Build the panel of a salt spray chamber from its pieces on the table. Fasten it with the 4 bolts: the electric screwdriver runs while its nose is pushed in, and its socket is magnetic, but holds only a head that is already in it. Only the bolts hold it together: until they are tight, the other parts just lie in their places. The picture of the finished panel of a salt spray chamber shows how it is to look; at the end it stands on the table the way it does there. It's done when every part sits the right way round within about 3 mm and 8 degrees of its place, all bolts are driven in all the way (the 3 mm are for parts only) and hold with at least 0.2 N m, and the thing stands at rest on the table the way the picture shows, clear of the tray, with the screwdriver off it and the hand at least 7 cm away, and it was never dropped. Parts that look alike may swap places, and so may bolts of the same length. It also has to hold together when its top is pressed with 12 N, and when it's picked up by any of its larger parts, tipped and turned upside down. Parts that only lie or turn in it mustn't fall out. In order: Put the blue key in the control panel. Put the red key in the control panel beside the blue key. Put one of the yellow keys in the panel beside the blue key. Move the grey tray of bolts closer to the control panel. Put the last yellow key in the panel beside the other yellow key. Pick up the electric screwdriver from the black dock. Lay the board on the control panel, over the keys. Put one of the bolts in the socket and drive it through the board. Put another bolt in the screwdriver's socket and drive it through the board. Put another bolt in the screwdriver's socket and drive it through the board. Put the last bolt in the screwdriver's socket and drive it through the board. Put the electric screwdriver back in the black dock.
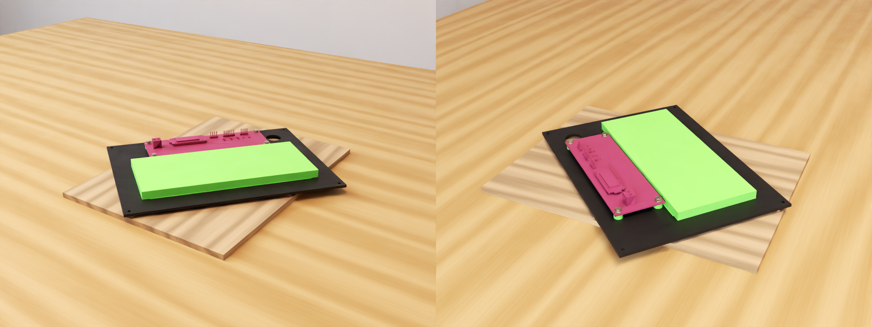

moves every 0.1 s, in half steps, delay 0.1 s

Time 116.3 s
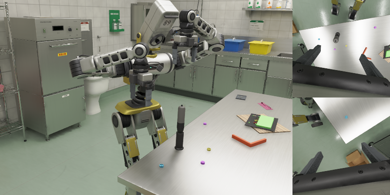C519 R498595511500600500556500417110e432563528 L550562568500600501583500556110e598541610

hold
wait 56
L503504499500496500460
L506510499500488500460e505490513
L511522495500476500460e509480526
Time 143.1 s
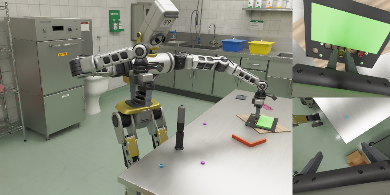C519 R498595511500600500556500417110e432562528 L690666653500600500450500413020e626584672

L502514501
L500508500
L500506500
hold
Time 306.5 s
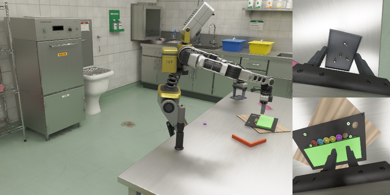C519 R698659654501600500550499587027e632585630 L690666755499600500454499589078e642595807

L462496438500544500500
L461496437500546500500
L460496439500546500500
L460496439498544499500
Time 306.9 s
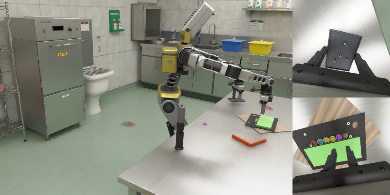C519 R698659654501600500550499587027e632585630 L681667739499600501492499600078e644596800

L460496439498544499500
L459496436500544500500
L460496434500544500500
L459494436500544500500
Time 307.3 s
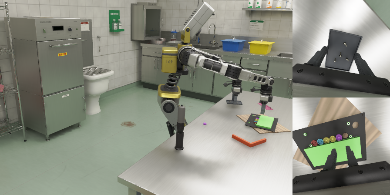C519 R698659654501600500550499587027e632585630 L673667727499600500521500598078e645597794

L460494439500544500500
L460492439500546500500
L460492439500546500500
L459494436500544500500
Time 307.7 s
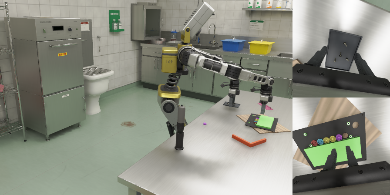C519 R698659654501600500550499587027e632585630 L664667714499600501553500585078e646597783

L461496437500542500500
L469504453498532499500
L482512473498520499500
L492518490
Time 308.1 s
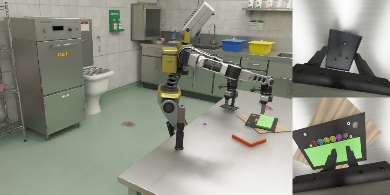C519 R697659654501600500550499587027e632585630 L657669702500600501574500567078e645597772

L498518496499502502500
L500512500
L500504500500500500500
hold
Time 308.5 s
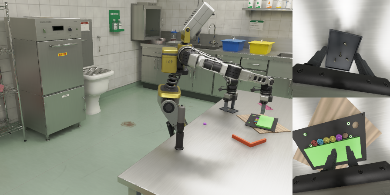C519 R698659654501600500550499587027e632585630 L657673701499600500576501565078e644600770

L498496499
hold
hold
hold
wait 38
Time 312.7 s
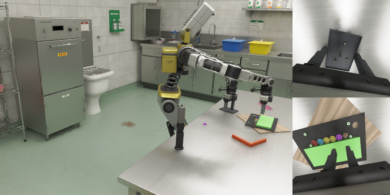C519 R698659654501600500550499587027e632585630 L656673701499600500576500565078e644600770

hold
hold
hold
hold
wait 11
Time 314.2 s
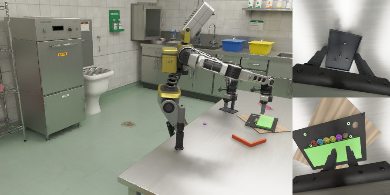C519 R698659654501600500550499587027e632585630 L656673701499600500576500565078e644600770

hold
hold
hold
hold
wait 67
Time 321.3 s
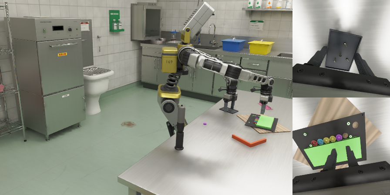C519 R698659654501600500550499587027e632585630 L656673701499600500576500565078e644600770

hold
hold
hold
hold
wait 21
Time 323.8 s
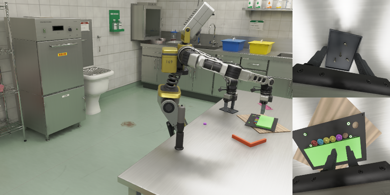C519 R698659654501600500550499587027e632585630 L656673701499600500576500565078e644600770

hold
hold
hold
hold
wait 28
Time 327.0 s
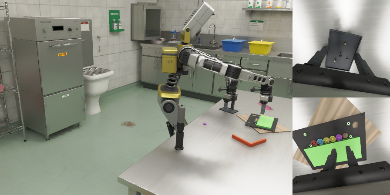C519 R698659654501600500550499587027e632585630 L656673701499600500576500565078e644600770

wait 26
L500500500500500500516
hold
hold
hold
hold
R500500500 L500496500
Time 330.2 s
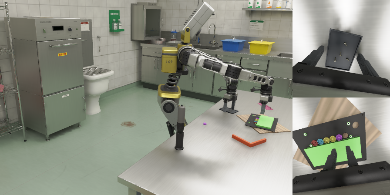C519 R697659654501600500550499587027e632585630 L657673701499600500576500565094e644600770

L500490500
L500480500
L500468500
L500454500
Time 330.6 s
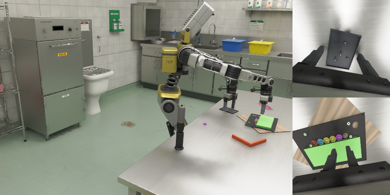C519 R697659654501600500550499587027e632585630 L656671701499600500576500565094e645599770

L501446498
L503452499
L502468501
L499484502
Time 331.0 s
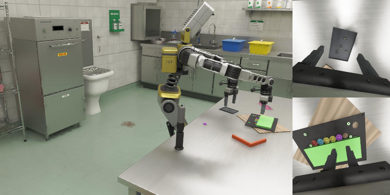C519 R697659654501600500550499587027e632585630 L657661701500600500576500565094e646594771

hold
hold
hold
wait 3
R498500496 L499500497500502500500 B503500493
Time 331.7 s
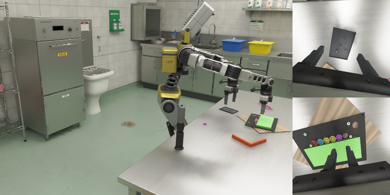C519 R697659654501600500550499587027e632585630 L657659701499600500576500565094e647593772

R490500483500504500500 L496500488500504500500 B508500480
R480502465500508500500 L494500474500508500500 B512500470
R480502462500508500500 L492500473500508500500 B512500471
R490500486 L495500489 B507500483
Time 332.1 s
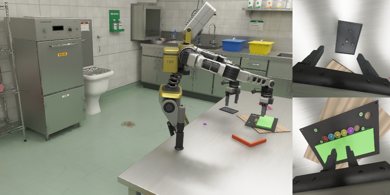C519 R693659641501600500558499581027e627585623 L657659691499600500582500557094e651593765

R509498516499498502500 L504500512500496500500 B501500491
R514498522499496502500 L506498516 B499500486
R502498501 L500498500 B499500473
R482500473501504498500 L492500480500504500500 B500500460
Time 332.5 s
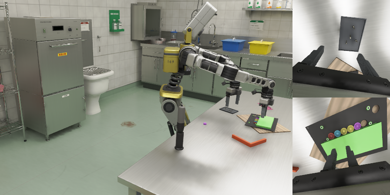C519 R691659637501600500561500579027e624585621 L657659688499600500584500554094e655592760

R469502460501510498500 L486500471501510498500 B500499450
R465500462500510500500 L483500472501510498500 B500500441
R466500467500508500500 L485500475500508500500 B500500434
R471500475500508500500 L485500480500508500500 B500500429
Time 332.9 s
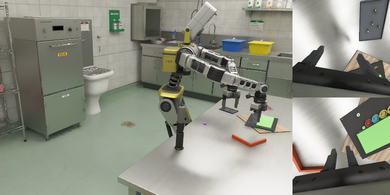C519 R664659607501600500579499561027e594584606 L644659666500600501595500531094e656592736

R475500480500506500500 L487500484500506500500 B500500425
R480500486500504500500 L488500489500504500500 B500500423
R486500493 L492500494 B500500423
L497500498 B500500426
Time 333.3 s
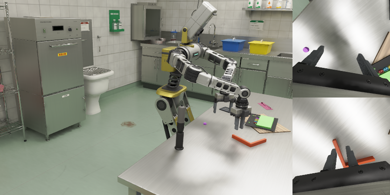C519 R628659586501600499593499538027e560584601 L625659648500600501600500505094e653592713

R504500501 L503500502 B500500430
R514498505 L508500506 B500500437
R523498509500496500500 L514500507499496502500 B500500444
R532500510500494500500 L519500511500494500500 B500500453
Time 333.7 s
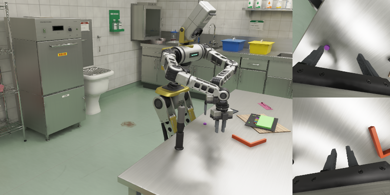C519 R602659577501600499598499520027e538584605 L610659638500600501599500487094e650592697

R538500509499492502500 L524500511500492500500 B500500464
R545500512501490503500 L528500512500492500500 B500500476
R553500512500490500500 L531498514500490500500 B500500488
R554500513500490500500 L531498514500490500500
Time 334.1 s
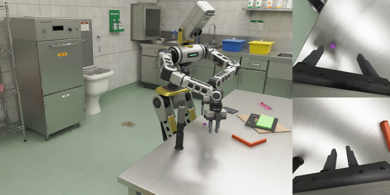C519 R598659576500600499598500518027e535585607 L608659637500600501599500484094e651592693

R545500512500492500500 L527500514500490500500e526508518
R532500507500494500500 L518500510
R515500503 L508500506500498500500
hold
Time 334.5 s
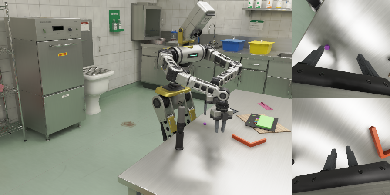C519 R607659578500600499597500524027e543586608 L612659640500600501599500490094e656593696

R502500501 L502502501
hold
hold
R500500500
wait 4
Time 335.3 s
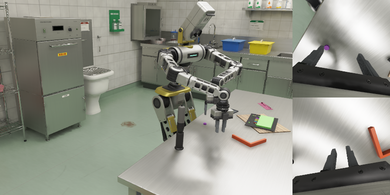C519 R607659578501600499597500523027e544586608 L613659640500600501599500490094e657593696

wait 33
L502498501498498503494
L503494502497494508500
R500500507500504500503 L508488506493486517494
R499500516500508500500 L515480510488478528500
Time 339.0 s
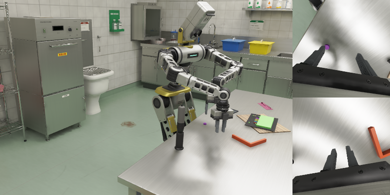C519 R607659578501600499597500523027e544586608 L613658640496600499600504493082e658593697

R496500534500518500500 L520474516482472536494
R492500555500532500500 L521470519480466544500
R489500577500542500500 L521466519480464547494
R489502591500550500500 L525464520480464547500
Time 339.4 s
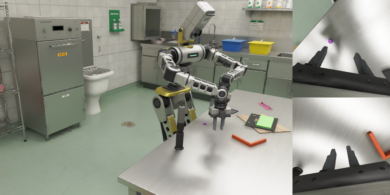C519 R606659587501600499600500505030e540585608 L617652644470594482594533513070e672597712

R488502599502554501500 L525462520479466549494
R487502600502554501500 L526462518482468551500
R488502599502554501500 L526462518486470553494
R488502599502554501500 L528460519488474557500
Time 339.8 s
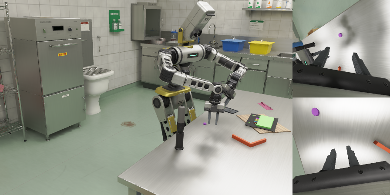C519 R603659609500600499594500467030e534586607 L623643648446574459570566527058e681604735

R487504598500554500500 L530458520491478559494
R486504599500556500500 L529458522493482560500
R488510586503548499500 L529460522494486562494
R493520560503534499500 L531460521494486562500
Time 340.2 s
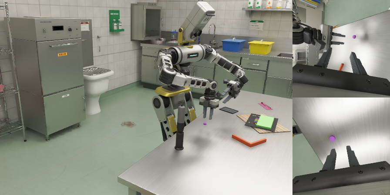C519 R600660630500600499574499433030e534588608 L629634653429542444529591530046e680610753

R496526534502518501500 L531460519494486559494
R498522513500508500500 L530462516494488554500
R501512503500502500500 L524470514495490543494
L516480508496494527500
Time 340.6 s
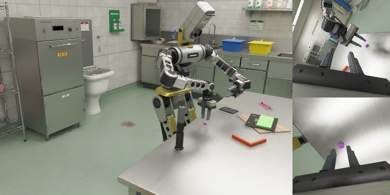C519 R599665636500600499565500424030e535592609 L637626657424508435487595527034e675617764

R500502500 L507488505497496515496
L502494501
hold
hold
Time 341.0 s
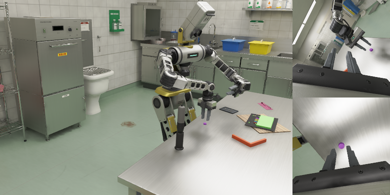C519 R599665636500600500565500424030e535593609 L638623658426500433477594525030e673620766

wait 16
R500506500
R503516499
R503524499e506504502
R500530500
